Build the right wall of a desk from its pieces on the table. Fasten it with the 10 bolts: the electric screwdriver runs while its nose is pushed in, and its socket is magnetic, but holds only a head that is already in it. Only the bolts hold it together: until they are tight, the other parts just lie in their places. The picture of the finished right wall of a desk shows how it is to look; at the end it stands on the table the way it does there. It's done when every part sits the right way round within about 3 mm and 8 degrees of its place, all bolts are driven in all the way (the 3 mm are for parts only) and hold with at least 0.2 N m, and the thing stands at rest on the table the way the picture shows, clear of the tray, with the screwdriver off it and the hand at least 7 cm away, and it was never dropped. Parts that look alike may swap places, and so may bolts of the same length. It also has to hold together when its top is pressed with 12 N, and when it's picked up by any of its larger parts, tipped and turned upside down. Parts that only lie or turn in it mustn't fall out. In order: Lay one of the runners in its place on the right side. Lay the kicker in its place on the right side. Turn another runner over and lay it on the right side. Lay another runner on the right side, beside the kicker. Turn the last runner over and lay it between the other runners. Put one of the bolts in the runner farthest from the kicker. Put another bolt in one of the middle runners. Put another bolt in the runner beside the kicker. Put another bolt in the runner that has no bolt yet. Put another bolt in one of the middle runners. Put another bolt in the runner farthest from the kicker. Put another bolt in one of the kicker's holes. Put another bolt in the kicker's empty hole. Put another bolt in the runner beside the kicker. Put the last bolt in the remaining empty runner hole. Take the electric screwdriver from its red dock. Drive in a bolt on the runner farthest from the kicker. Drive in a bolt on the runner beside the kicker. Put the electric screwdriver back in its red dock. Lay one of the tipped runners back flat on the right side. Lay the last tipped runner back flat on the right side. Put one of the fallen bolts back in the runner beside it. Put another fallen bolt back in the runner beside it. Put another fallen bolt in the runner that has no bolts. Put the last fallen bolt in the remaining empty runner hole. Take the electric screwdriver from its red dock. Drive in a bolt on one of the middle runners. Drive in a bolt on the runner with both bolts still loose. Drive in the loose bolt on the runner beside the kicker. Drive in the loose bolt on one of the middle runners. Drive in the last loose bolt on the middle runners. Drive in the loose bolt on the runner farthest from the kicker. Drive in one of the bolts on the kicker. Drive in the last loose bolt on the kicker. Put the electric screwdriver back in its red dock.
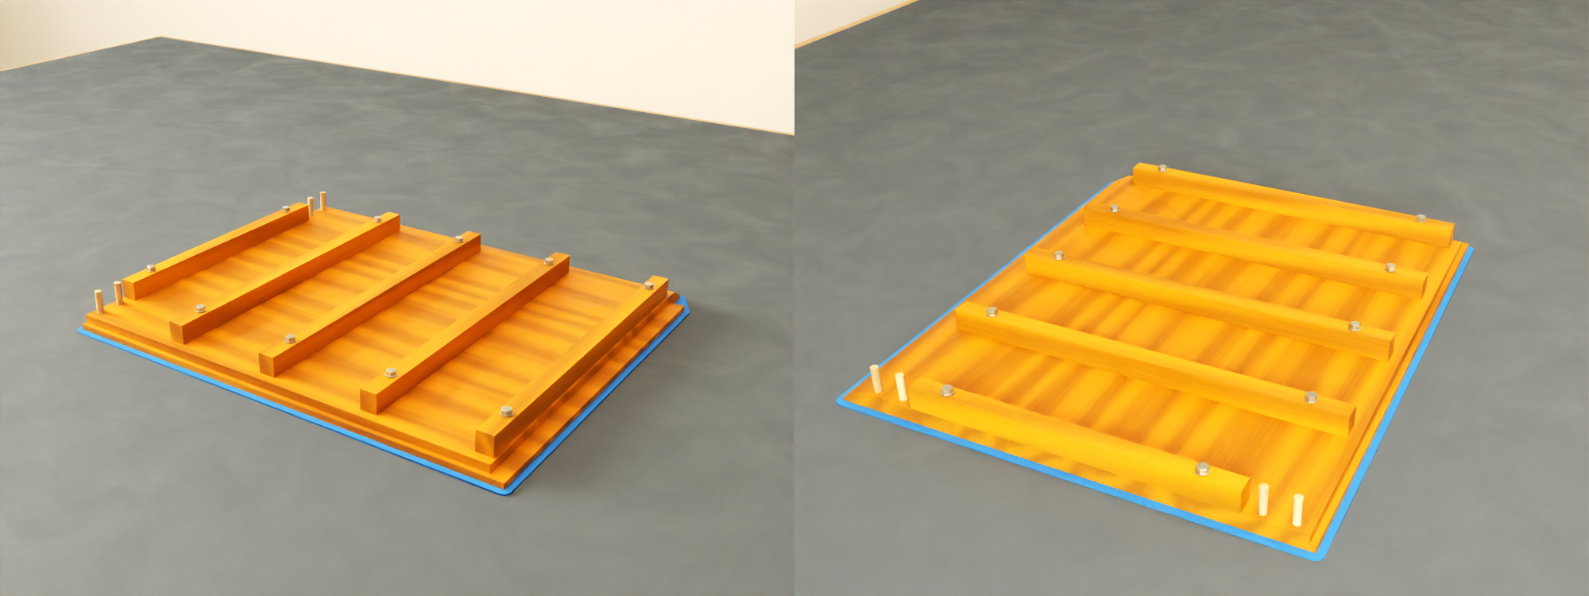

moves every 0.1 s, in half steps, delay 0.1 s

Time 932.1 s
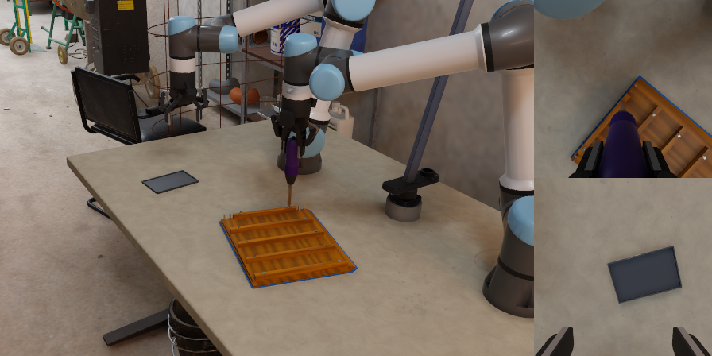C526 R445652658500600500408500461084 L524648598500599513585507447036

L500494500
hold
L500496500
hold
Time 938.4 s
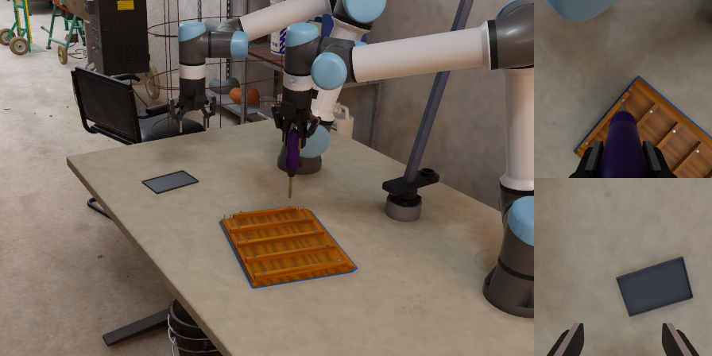C526 R454656651500600502406500466070 L524641597500599513585507448036

R575520446503514503500 L512470465500480500500
R575522446503514500493 L518482457499474499500
R577522445503514500500 L521488452499468499500
R577520445503514500492 L523490448497464500500
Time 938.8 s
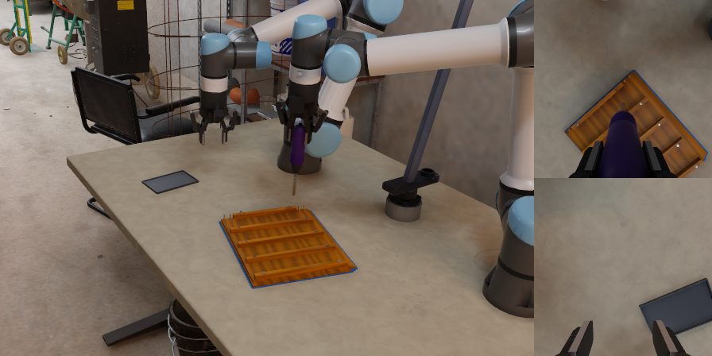C526 R470661639498600505403499477055 L528635589498599513593506463036

R574522448501514499500 L522492443497464500500
R574522448501514499493 L523490442497462500500
R574522448503514500500 L523490439499462499500
R574522448503514500492 L525490441497464497500
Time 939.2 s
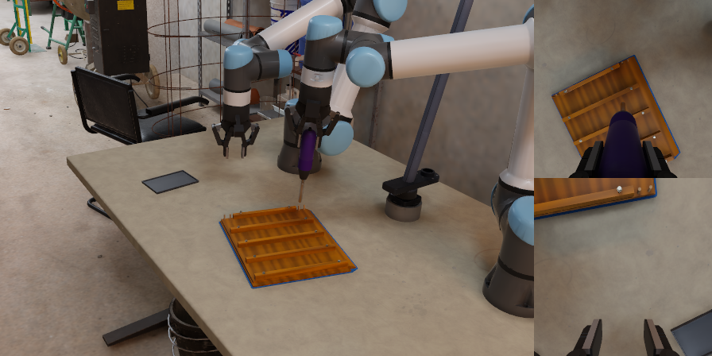C526 R487665628498600508401499487039 L532634576495599511599506490036

R575522446500514500500 L526490439497464497500
R577522445500514500493 L526490439496462498500
R577522448501514499500 L523494442497462500500
R575522449501514499493 L522494443499464499500
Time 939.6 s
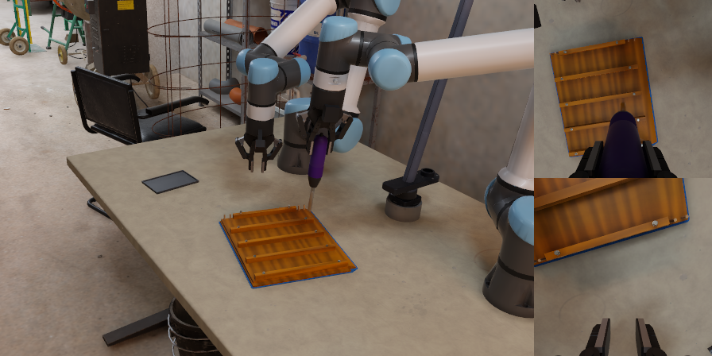C526 R503670616498599511400498498024 L538632563494599508598505519036

R575524449501514499500 L523494442497462497500
R572526452501514499495 L523492442497462497500
R560530460501510499500 L522492443499464499500
R544534469500508497500 L522494443499464499500
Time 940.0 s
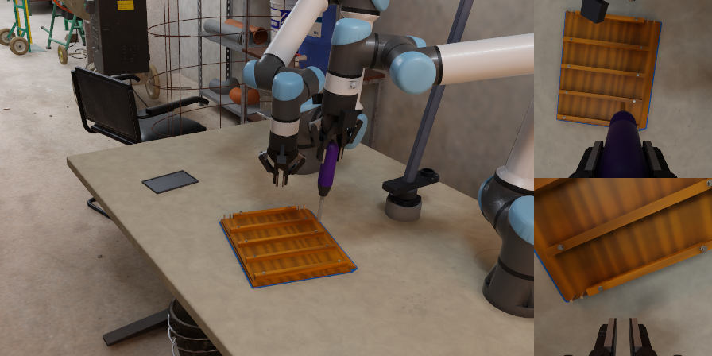C526 R519675606499599513400498509012 L543631550493600505589504546036

R526534485 L522494443497462497500
R514532495499502499500 L525492441497462497500
R504524499 L525490441497462497500
R500514500 L523488442499464499500
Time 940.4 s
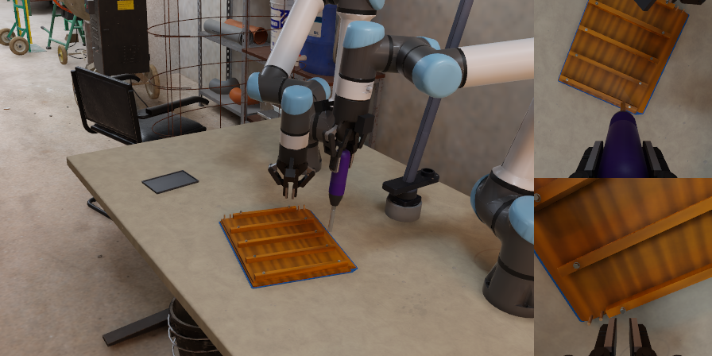C526 R524682603500599514401498511012 L548630537494600502572503569036

L522492443500464497500
R500502500 L523494445500462497500
L525492443497462497500
L523492442497464497500
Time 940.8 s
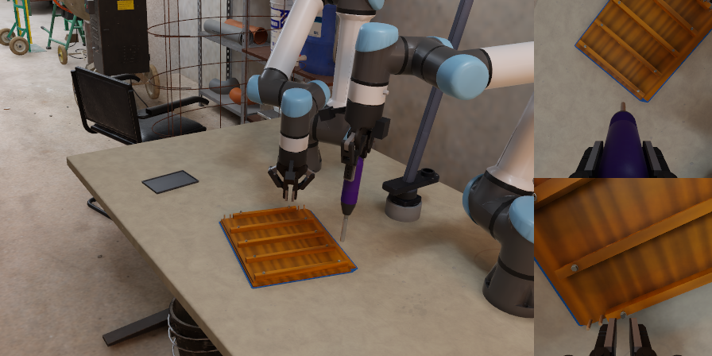C526 R524684603500599514401499511012 L553629525495600501550502587036

L522492443500464497500
L522492443500462497500
L523490442500462497500
L523492442500464497500
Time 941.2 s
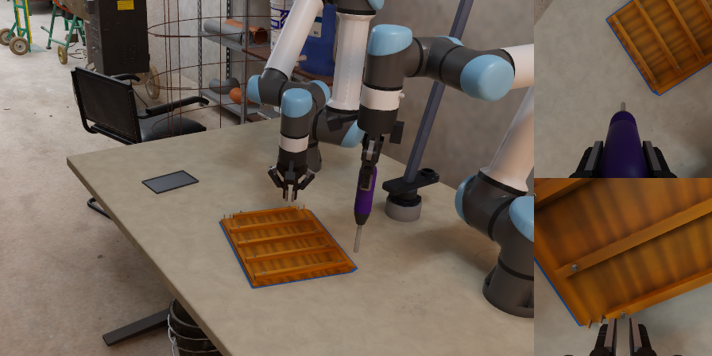C526 R524684603500599513401499511012 L558628512497600500524501597036

L526492442500464497500
L526492442499462499500
L525492443499462499500
L523494445500464497500
